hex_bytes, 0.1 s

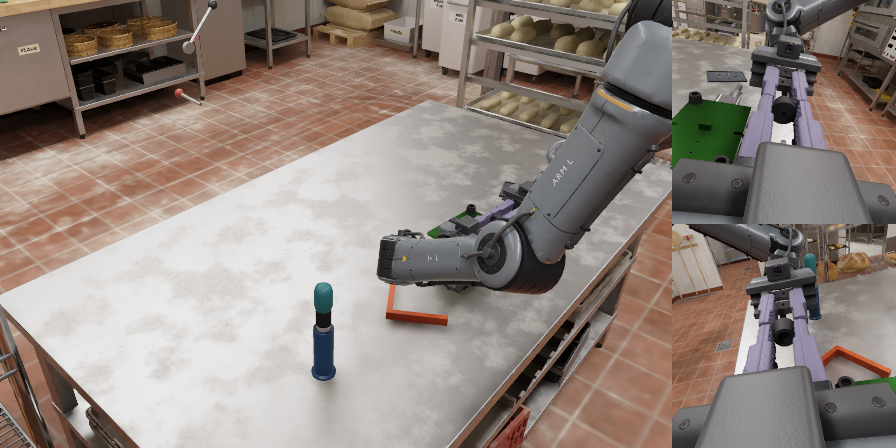R 350 644 1049, -74 0 -68, -68 0 74, 21. L 330 643 1031, 73 0 68, 68 0 -73, 23. Base. Camera 1616, 1 53 85, 100 -1 0

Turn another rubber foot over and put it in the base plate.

800800800800800800FFF8008008008008008008AC800800800
